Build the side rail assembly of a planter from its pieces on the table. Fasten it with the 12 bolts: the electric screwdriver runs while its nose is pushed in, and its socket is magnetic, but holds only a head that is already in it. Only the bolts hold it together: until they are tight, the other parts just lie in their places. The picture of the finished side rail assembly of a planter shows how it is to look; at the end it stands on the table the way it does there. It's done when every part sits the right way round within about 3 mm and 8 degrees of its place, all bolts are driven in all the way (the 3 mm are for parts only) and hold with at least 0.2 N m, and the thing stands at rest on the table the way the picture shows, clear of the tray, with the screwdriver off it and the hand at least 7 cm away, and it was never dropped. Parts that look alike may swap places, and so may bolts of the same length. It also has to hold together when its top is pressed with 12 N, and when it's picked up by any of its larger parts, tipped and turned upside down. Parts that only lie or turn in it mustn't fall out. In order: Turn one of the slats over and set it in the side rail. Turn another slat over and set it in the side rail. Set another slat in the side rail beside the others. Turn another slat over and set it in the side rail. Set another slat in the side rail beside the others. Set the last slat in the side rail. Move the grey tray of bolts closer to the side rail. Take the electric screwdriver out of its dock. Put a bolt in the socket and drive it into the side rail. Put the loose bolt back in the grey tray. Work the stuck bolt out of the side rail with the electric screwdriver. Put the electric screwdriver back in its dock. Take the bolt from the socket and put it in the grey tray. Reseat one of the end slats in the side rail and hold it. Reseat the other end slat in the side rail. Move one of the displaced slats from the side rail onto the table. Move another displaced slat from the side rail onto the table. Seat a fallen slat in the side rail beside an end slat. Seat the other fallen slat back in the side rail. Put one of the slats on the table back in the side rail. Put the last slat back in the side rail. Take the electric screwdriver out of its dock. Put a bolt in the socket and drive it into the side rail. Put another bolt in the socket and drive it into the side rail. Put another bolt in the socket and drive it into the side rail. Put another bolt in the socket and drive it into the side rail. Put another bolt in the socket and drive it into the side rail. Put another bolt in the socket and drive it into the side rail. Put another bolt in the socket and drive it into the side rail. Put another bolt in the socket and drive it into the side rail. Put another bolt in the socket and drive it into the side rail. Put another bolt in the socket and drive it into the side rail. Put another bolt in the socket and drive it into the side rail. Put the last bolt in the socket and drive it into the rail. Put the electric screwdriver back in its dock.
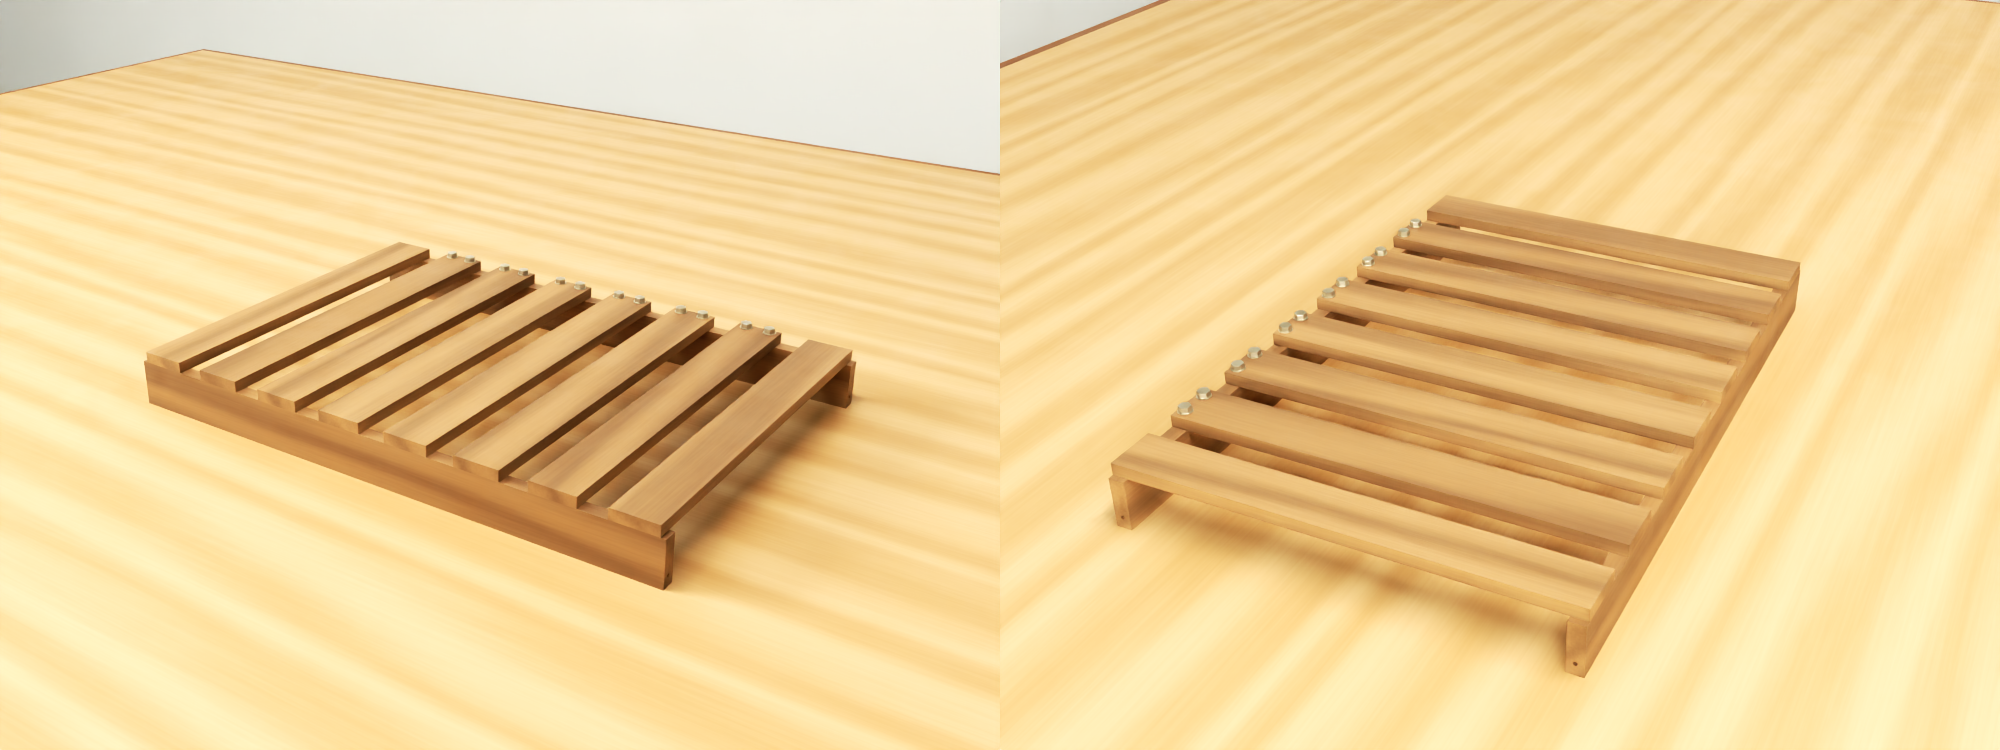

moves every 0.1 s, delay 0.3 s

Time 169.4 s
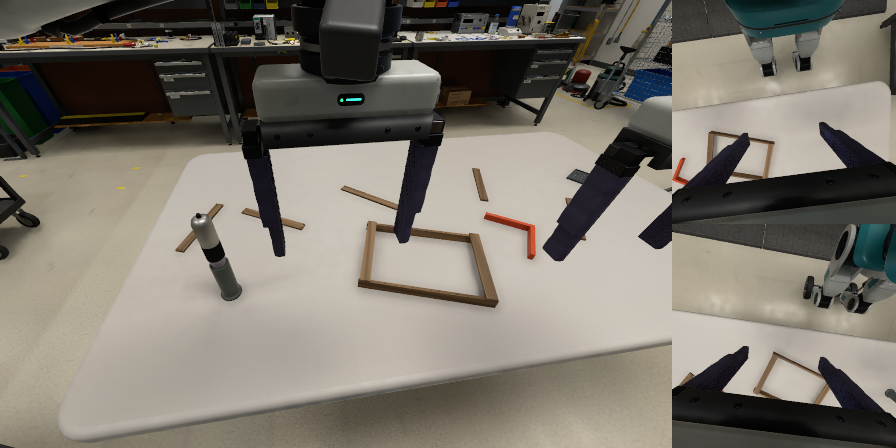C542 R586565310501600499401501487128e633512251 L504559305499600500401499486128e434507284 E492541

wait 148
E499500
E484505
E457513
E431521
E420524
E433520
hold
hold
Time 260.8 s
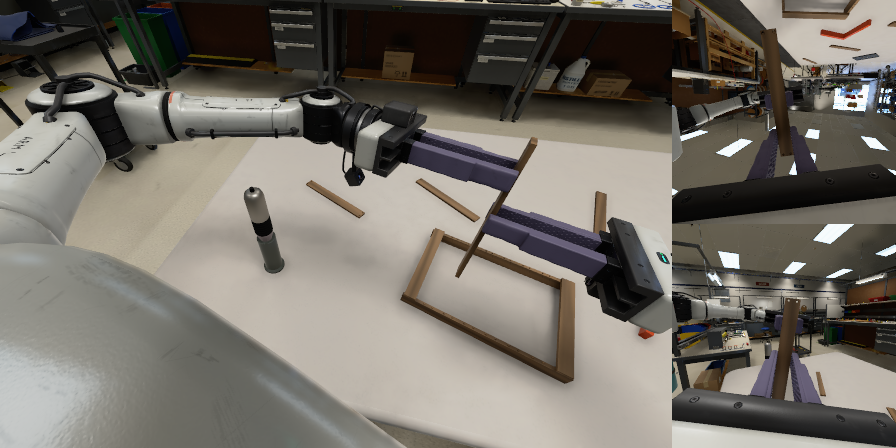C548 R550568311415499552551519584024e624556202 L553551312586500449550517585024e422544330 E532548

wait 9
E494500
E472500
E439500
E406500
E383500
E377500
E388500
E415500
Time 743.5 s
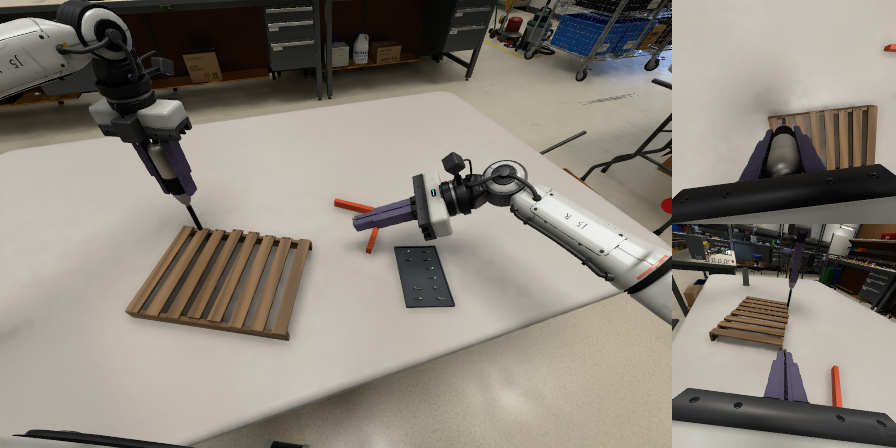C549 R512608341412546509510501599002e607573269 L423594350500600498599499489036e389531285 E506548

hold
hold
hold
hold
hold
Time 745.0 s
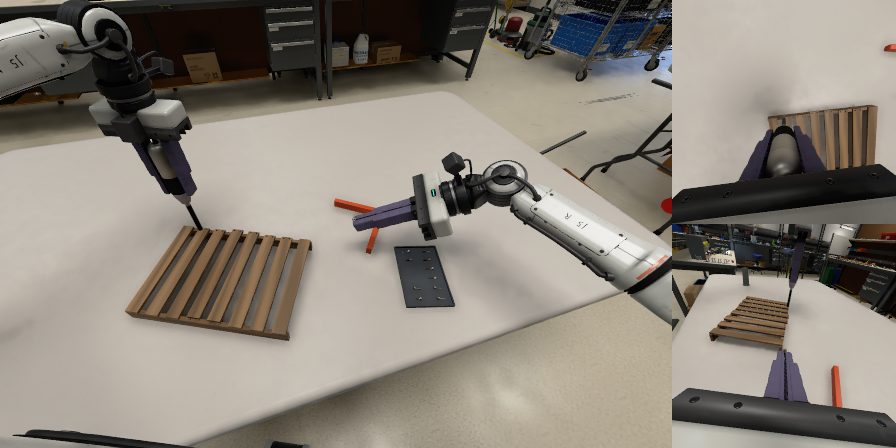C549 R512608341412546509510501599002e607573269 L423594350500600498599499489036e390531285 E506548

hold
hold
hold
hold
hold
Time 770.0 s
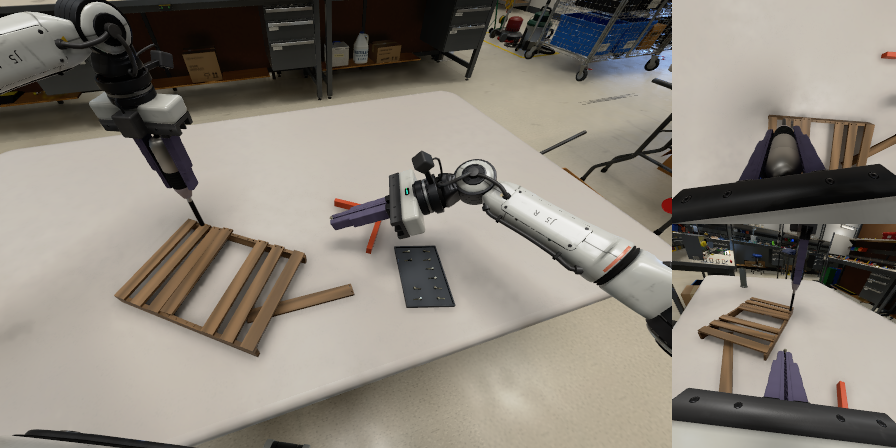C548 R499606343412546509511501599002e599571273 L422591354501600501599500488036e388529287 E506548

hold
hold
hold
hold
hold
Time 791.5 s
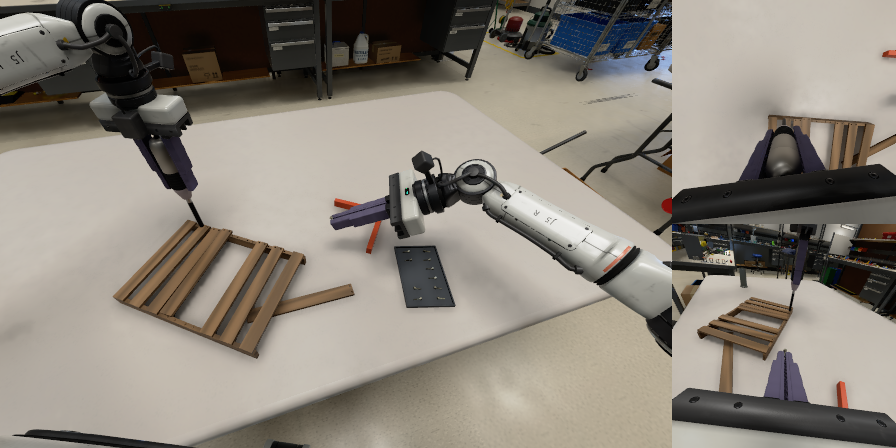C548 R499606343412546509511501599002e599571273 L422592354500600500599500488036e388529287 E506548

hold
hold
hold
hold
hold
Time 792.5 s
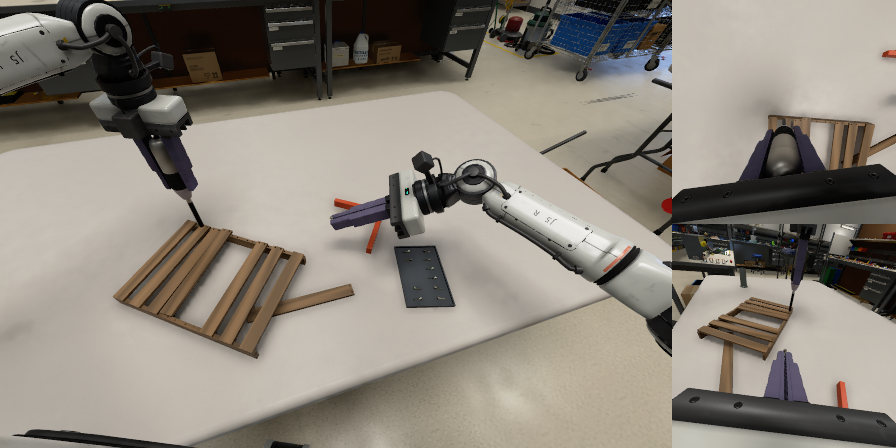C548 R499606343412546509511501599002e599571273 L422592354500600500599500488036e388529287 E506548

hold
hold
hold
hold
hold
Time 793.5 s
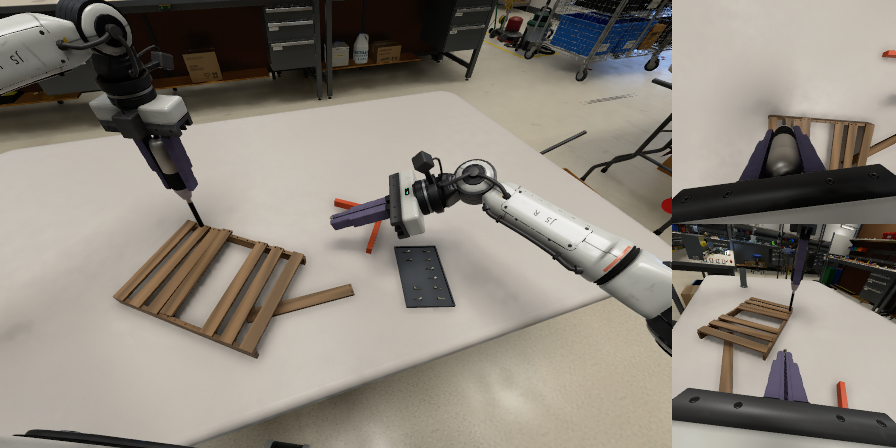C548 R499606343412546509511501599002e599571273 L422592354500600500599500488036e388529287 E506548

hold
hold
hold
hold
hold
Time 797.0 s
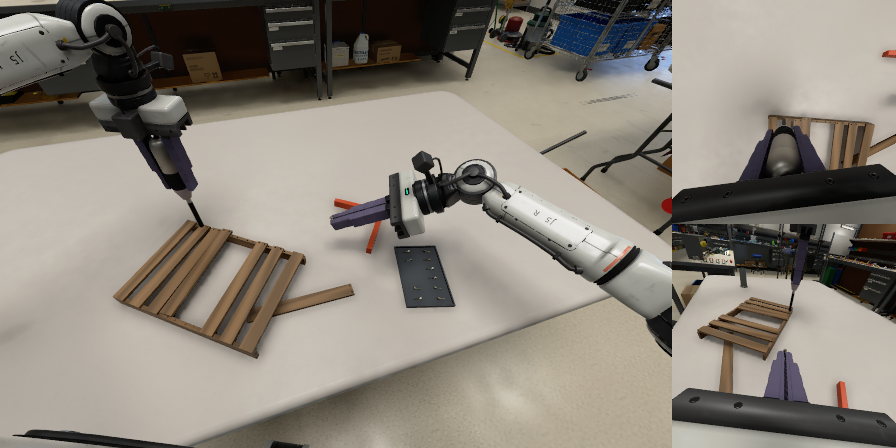C549 R501608342412546509510501599002e601573274 L423593353500600500599500489036e390531286 E506548

R477503500499502498500
R468503501500502497500
R461504502500502497500
R458504503500503497500
R457504502499503497500
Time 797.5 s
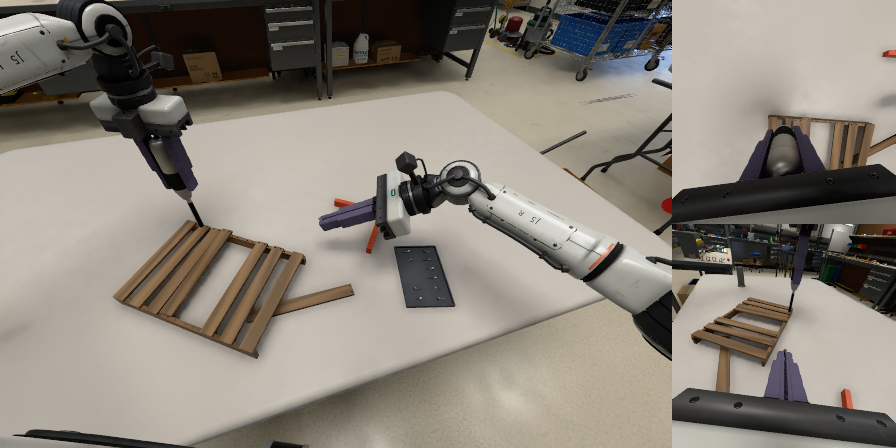C549 R495609342413548509512502599002e599573276 L423593353500600500599500489036e390531286 E506548

R457504501500503497500
R456505501500503497500
R457505501500503497500
R462506500500503498500
R469509501500503498500
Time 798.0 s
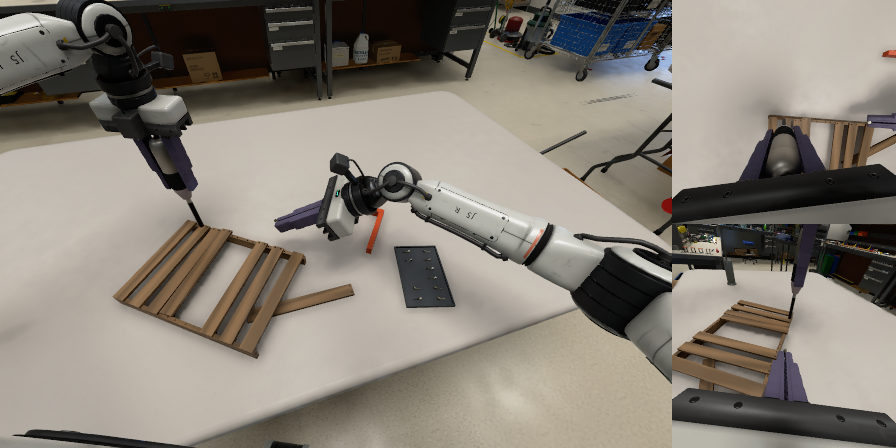C548 R471609343416553513517502599002e582569283 L422592354500600500599500488036e388529287 E506548

R479512501
R489514500500501499500
R497513500
R500511500
R501510499
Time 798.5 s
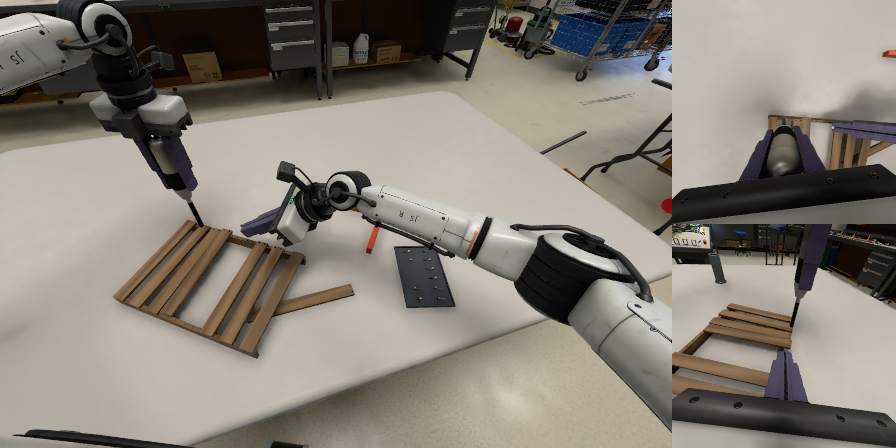C548 R452614344419556517521502598002e565567287 L422592354500600500599500488036e388529287 E506548

R500507499
R500504500
R500503500
R501503500
hold
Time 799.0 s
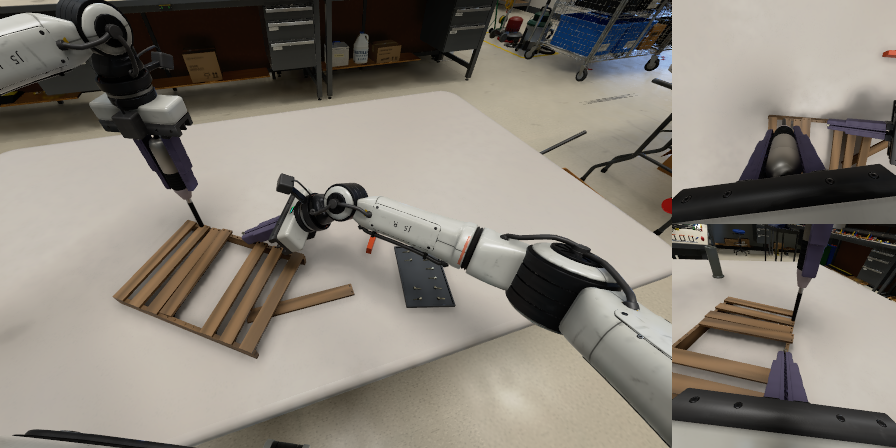C548 R451620344419556517522502598002e563570286 L422592354500600500599500488036e388529287 E506548

R501503500
hold
hold
hold
hold
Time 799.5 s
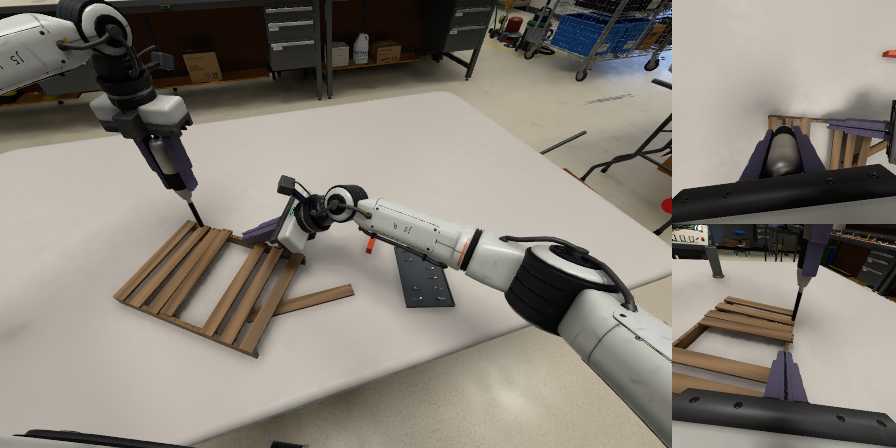C549 R452622343419556517521501598002e565573286 L423593353500600500599500489036e390531286 E506548

hold
hold
hold
hold
hold
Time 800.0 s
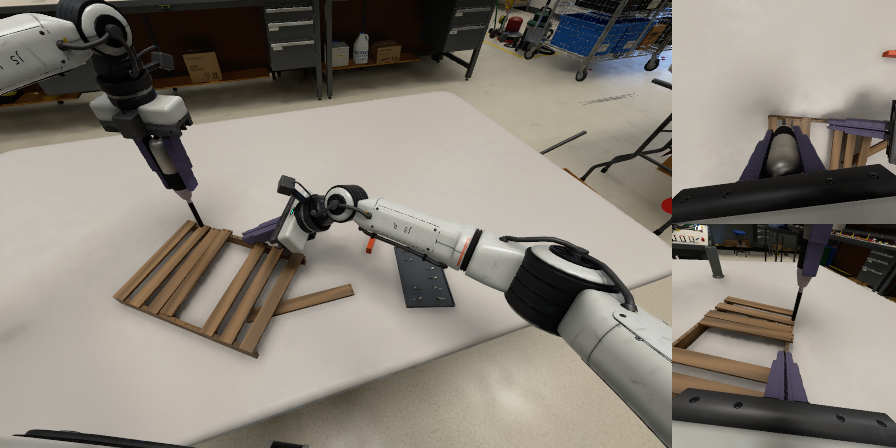C549 R452622343419556517521501598002e565573286 L423593353500600500599500489036e390531286 E506548

hold
hold
hold
hold
hold
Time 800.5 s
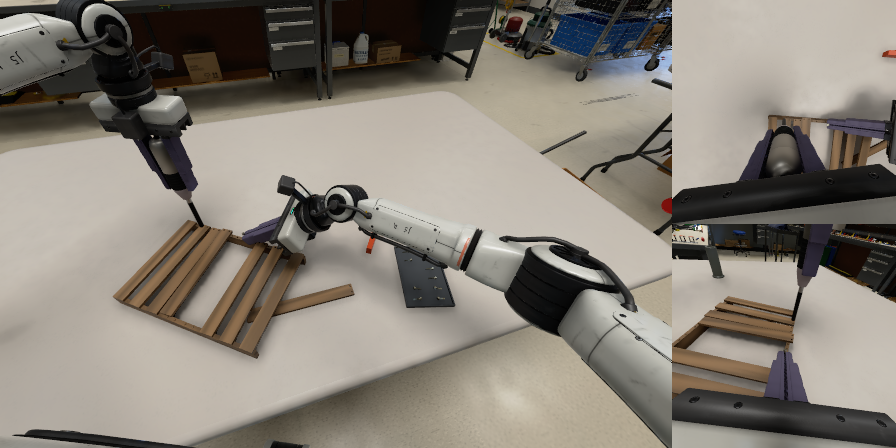C549 R452622343419556517521501598002e565573286 L423593353500600501599500489036e390531286 E506548

hold
hold
hold
hold
hold
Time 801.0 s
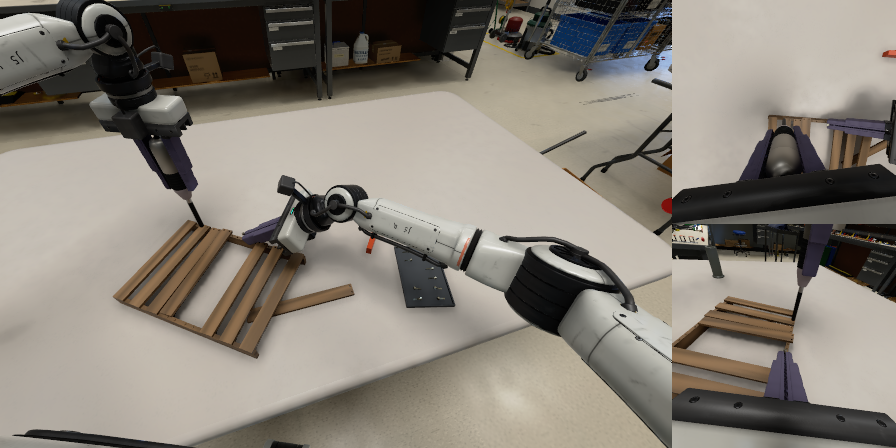C549 R452622343419556516521501598002e565573286 L423593353500600500599500489036e390531286 E506548

hold
hold
hold
hold
hold
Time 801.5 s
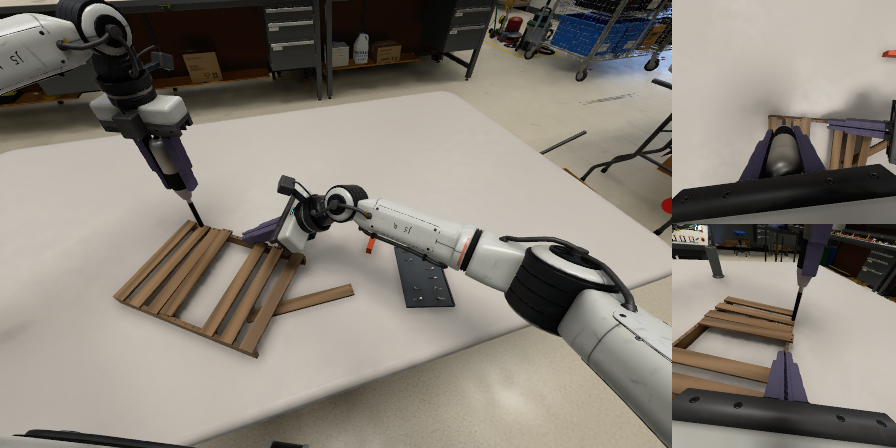C549 R452622343419556517521501598002e565573286 L423593353500600500599500489036e390531286 E506548

hold
hold
hold
hold
hold
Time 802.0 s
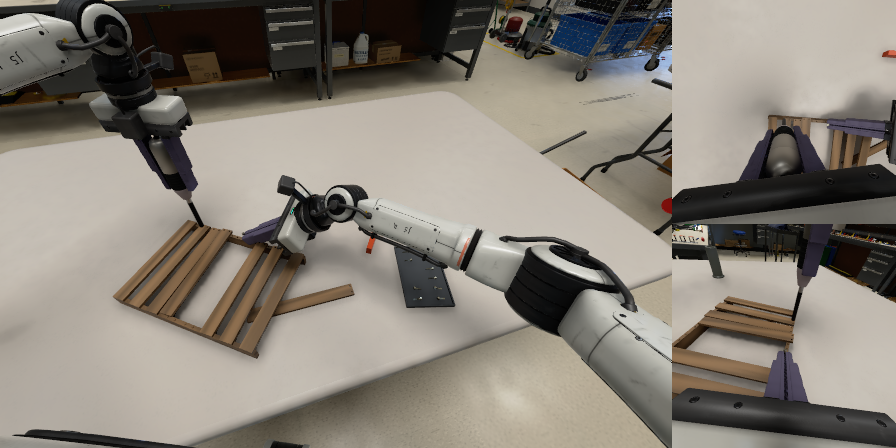C549 R452622343419556517521501598002e565573286 L423593353500600501599500489036e390531286 E506548

hold
hold
hold
hold
hold
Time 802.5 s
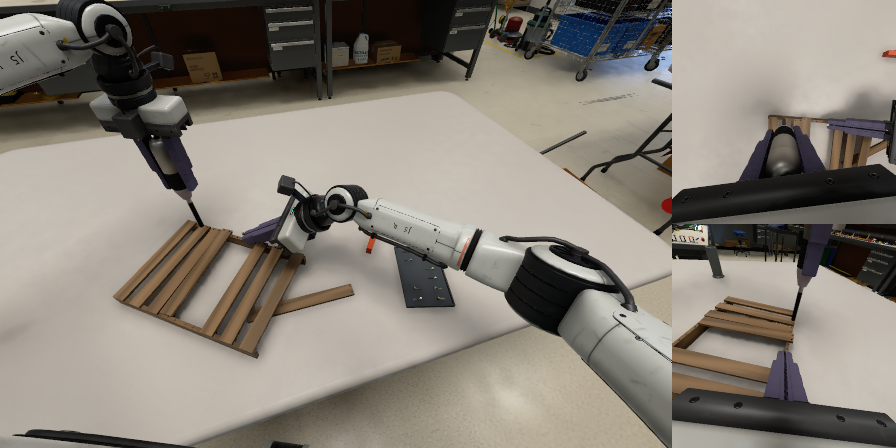C549 R452622343419556517521501598002e565573286 L423593353500600500599500489036e390531286 E506548

hold
hold
hold
hold
hold
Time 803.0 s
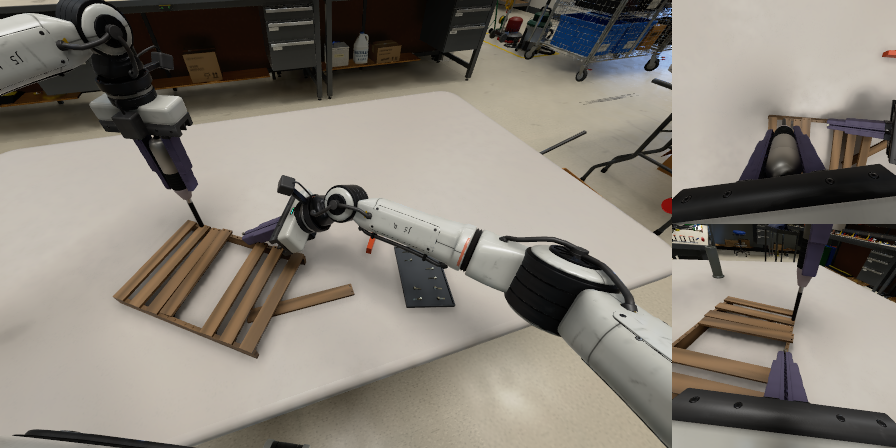C549 R452622343419556517521501598002e565573286 L423593353500600501599500489036e390531286 E506548

hold
hold
hold
hold
hold
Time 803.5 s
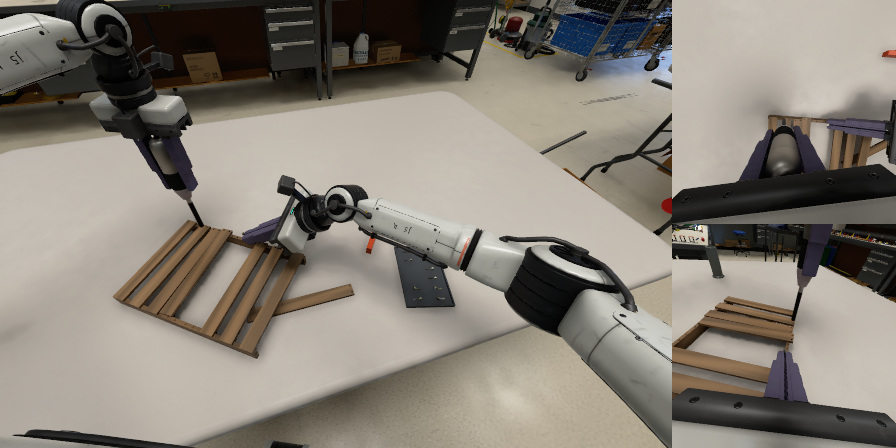C549 R452622343419556516521501598002e565573286 L423593353500600500599500489036e390531286 E506548

hold
hold
hold
hold
hold
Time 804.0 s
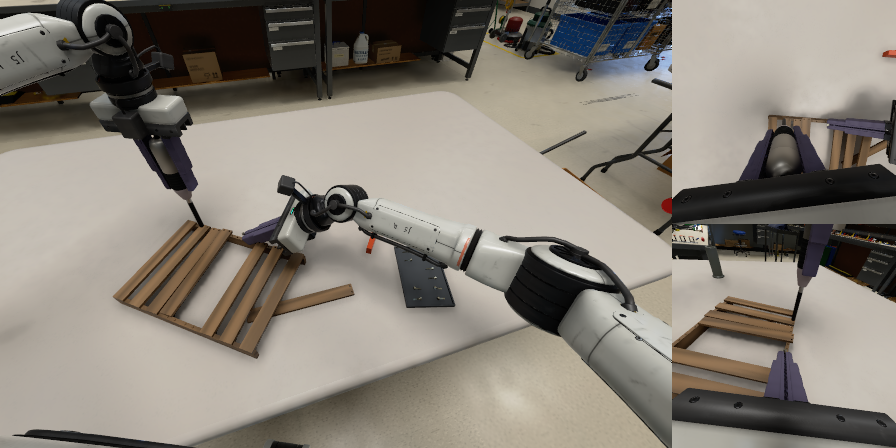C549 R452622343419556516521501598002e565573286 L423593353500600500599500489036e390531286 E506548

hold
hold
hold
hold
hold
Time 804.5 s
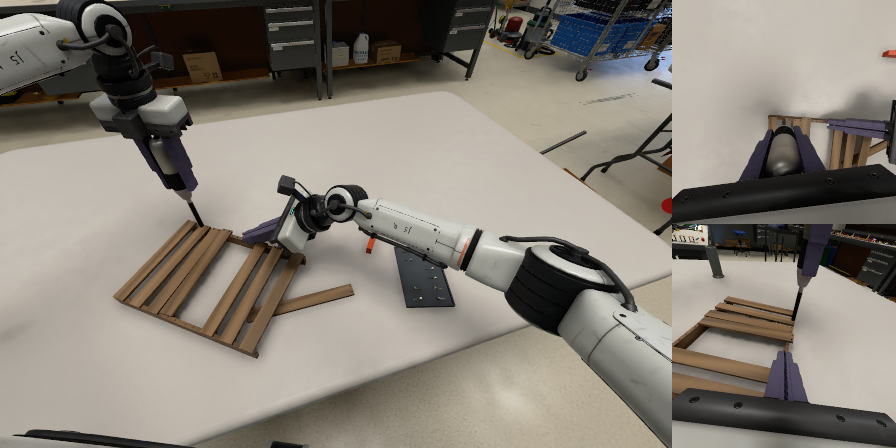C549 R452622343419556517521501598002e565573286 L423593353500600501599500489036e390531286 E506548

hold
hold
hold
hold
hold
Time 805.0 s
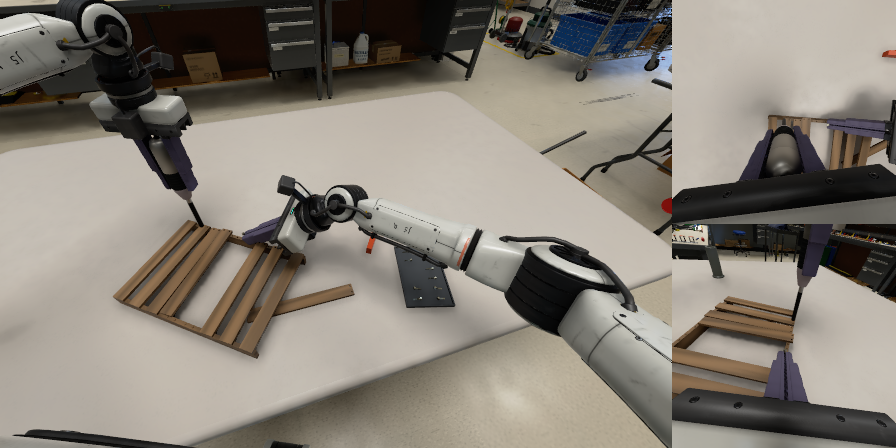C549 R452622343419556517521501598002e565573286 L423593353500600500599500489036e390531286 E506548

hold
hold
hold
hold
hold
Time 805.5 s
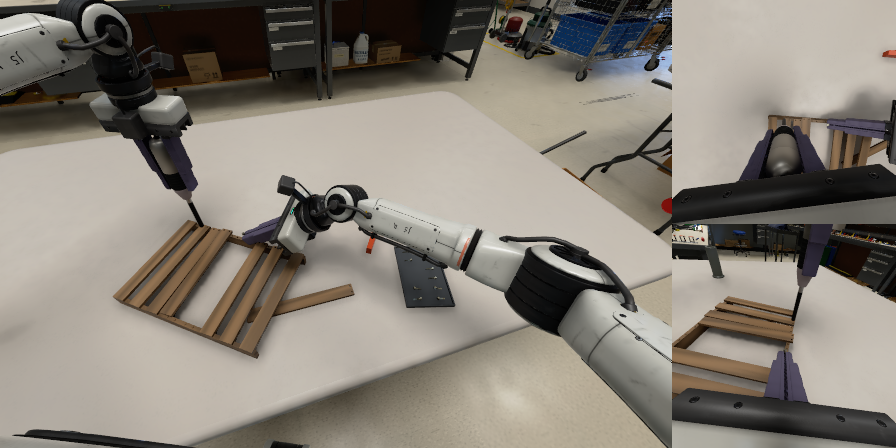C549 R452622343419556517521501598002e565573286 L423593353500600500599500489036e390531286 E506548

hold
hold
hold
hold
hold
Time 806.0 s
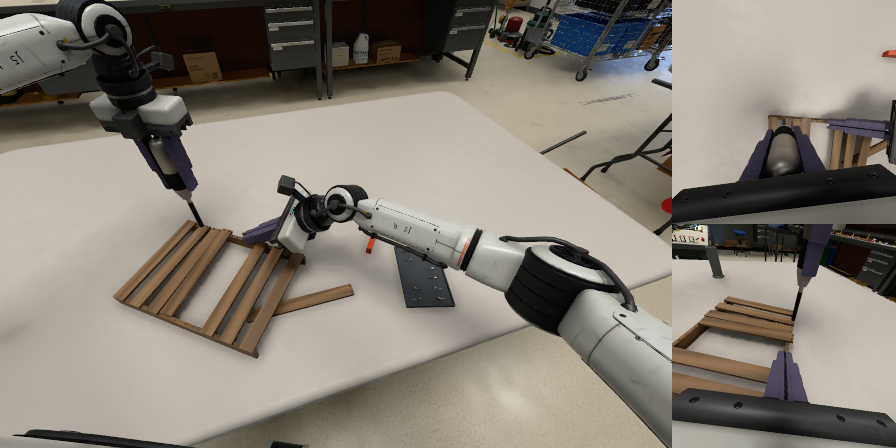C549 R452622343419556517521501598002e565573286 L423593353500600501599500489036e390531286 E506548

hold
hold
hold
hold
hold
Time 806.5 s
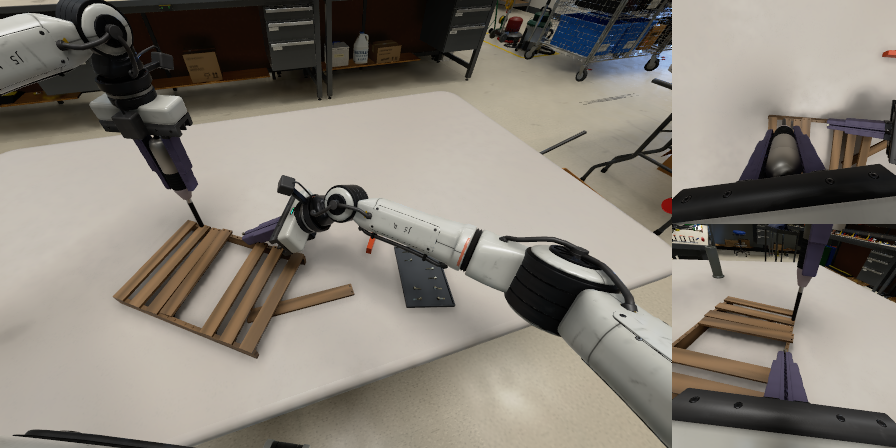C549 R452622343419556516521501598002e565573286 L423593353500600500599500489036e390531286 E506548

hold
hold
hold
hold
hold
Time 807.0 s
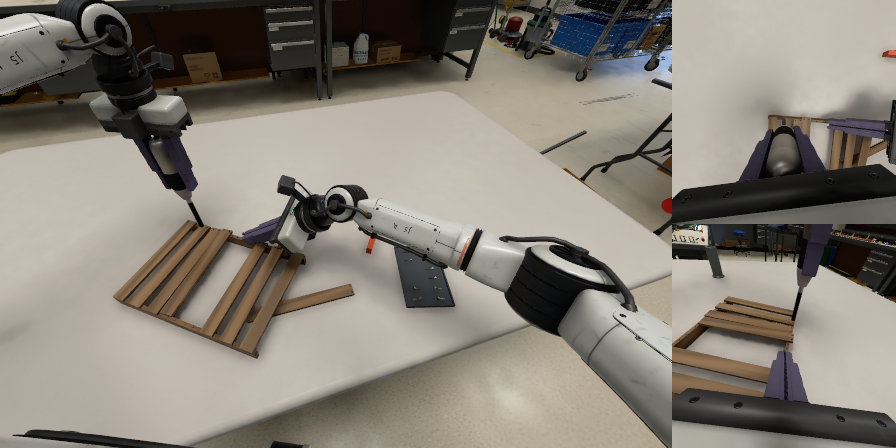C549 R452622343419556517521501598002e565573286 L423593353500600501599500489036e390531286 E506548

hold
hold
hold
hold
hold
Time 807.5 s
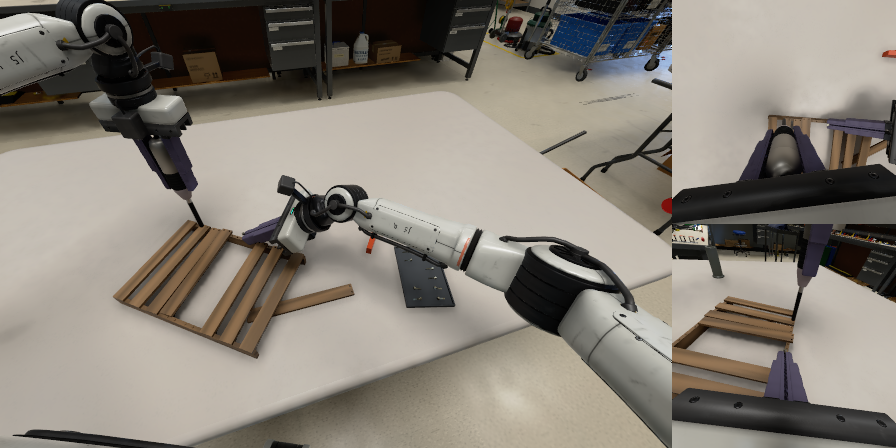C549 R452622343419556516521501598002e565573286 L423593353500600500599500489036e390531286 E506548

hold
hold
L500501499503500496500
L500501497
L500503498503500496500
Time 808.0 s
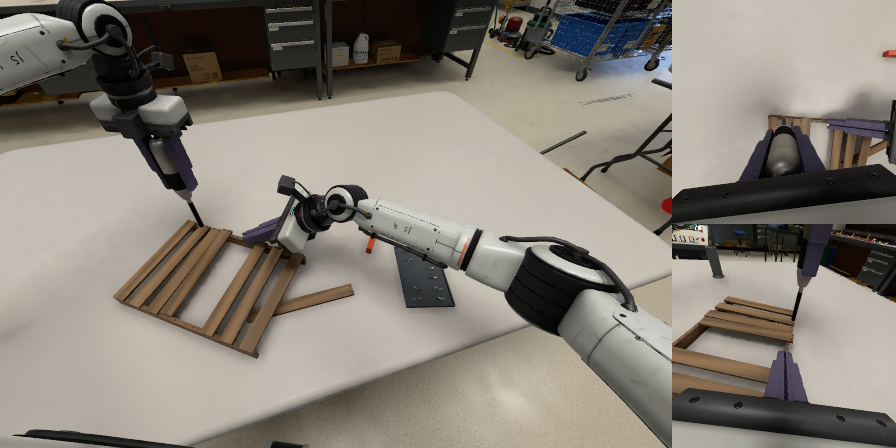C549 R452622343419556516521501598002e565573286 L423593353500600500599500489036e390531286 E506548

L501504499
L501505499
L501506499
hold
L502505499
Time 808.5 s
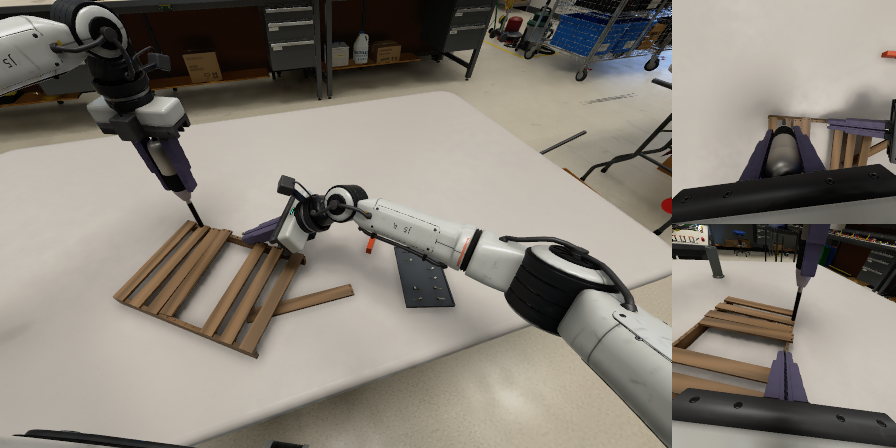C549 R452622343419556516521502598002e565573286 L423594352501600502599499489036e389531285 E506548

hold
L501505498
hold
hold
hold
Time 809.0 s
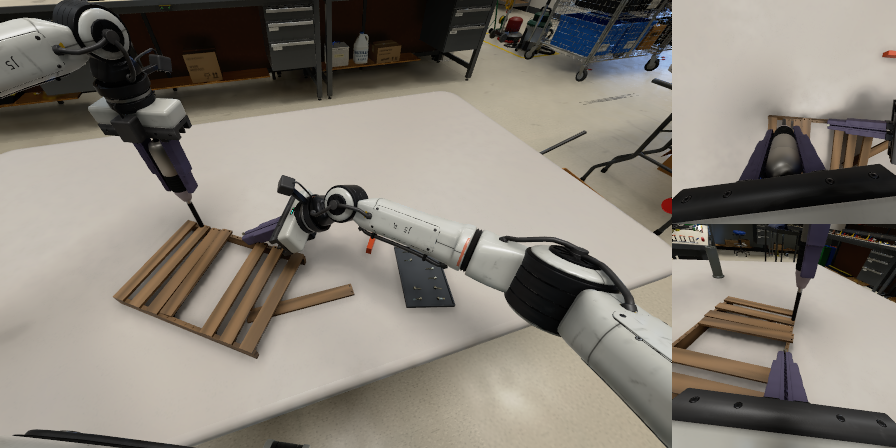C549 R452622343419556516521501598002e565573286 L423594352501600502599499489036e389531285 E506548

L501504499
L501503499
L501501498
L501500498e494498494
L501500498
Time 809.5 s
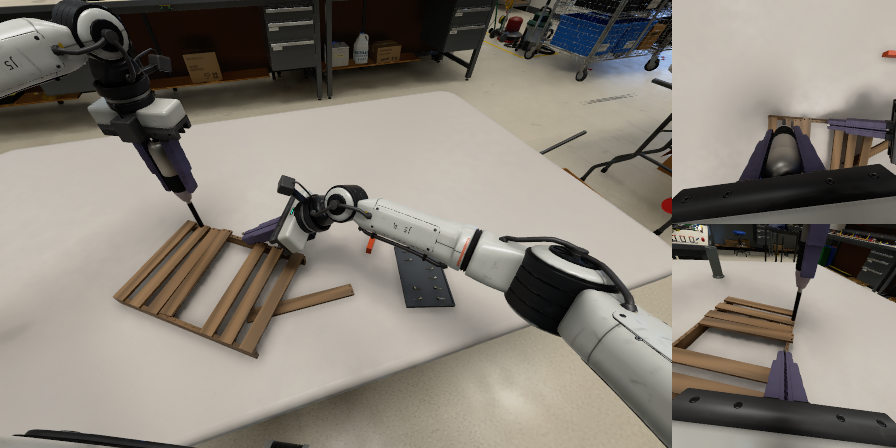C549 R452622343419556516521502598002e565573286 L423594352501600502599499489036e389531285 E506548

L501500498501497496500
L501501498502495496500
L501501498
L501500499501499496500
L501499499
